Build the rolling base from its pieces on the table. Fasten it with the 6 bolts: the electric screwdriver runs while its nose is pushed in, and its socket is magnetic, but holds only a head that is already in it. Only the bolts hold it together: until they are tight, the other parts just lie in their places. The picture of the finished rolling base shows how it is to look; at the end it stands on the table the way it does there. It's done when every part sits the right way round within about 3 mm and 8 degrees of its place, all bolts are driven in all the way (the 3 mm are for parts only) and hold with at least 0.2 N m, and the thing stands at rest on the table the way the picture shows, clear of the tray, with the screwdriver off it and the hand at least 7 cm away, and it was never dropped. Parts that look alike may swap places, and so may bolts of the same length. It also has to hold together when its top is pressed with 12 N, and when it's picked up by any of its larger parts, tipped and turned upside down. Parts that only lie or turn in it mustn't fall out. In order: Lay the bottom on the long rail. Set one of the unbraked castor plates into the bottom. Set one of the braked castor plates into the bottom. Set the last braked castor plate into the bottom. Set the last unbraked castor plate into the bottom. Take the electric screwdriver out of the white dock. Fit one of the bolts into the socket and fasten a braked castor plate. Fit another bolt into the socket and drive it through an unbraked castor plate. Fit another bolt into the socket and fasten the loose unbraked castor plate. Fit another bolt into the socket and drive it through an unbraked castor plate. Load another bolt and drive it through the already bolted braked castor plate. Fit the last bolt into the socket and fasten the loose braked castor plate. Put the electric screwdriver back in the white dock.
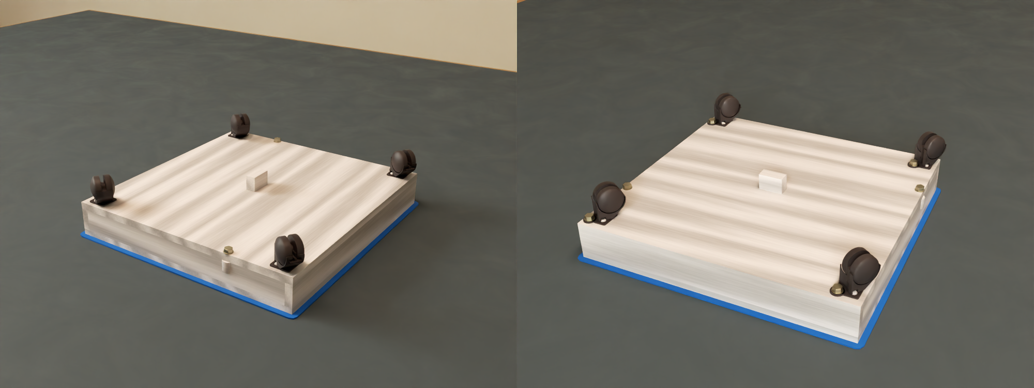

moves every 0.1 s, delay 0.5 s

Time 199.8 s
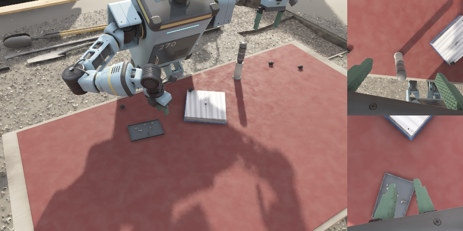C544 R488698465518597519575499433030e406660471 L607642545489599492411486457110e623600626

L534505511491503504500e499512514
L534507513491504503500e499513514
L534509514491504503500e500514513
L534512515490504502500e500516512
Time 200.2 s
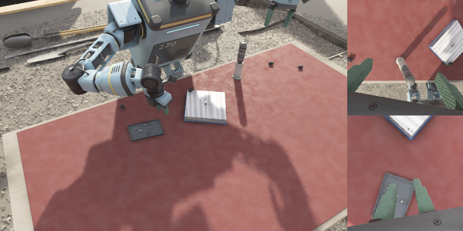C544 R488698465518597519575499433030e406659471 L619642548481597483411476462110e622603633

L534515516490504501500e500516512
L533518517490504501500e501517510
L532519517490504500500
L530523517490504500500
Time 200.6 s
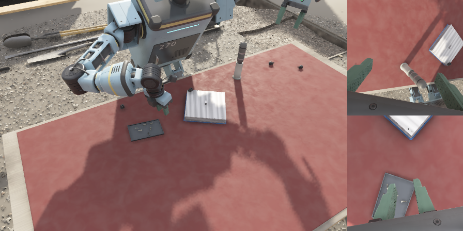C544 R488698465518597519575499433030e406659471 L633644552474592472411466471110e622609639

L529524516491505499500
L527526516491505498500
L525528516491505497500e502516504
L523529515492505497500
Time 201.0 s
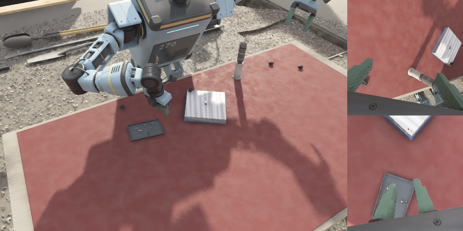C544 R488697465518597519575499433030e406659471 L648650559469586460410460482110e623616644

L521530514493505496500e504517501
L520530514493505495500e503518500
Re500499499 L518529513493505495500
L515531512495506495500e504515497
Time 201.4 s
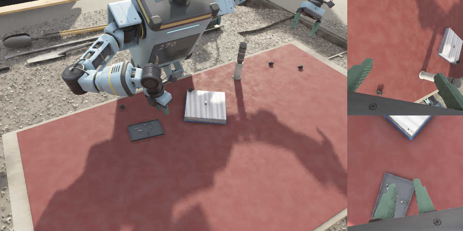C544 R488697465518597519575499433030e406660471 L661660566467580450409458495110e624624647

L515528511495506494500
L513529510495506494500e504515496
L512527510496505494500
L511524509497505494500
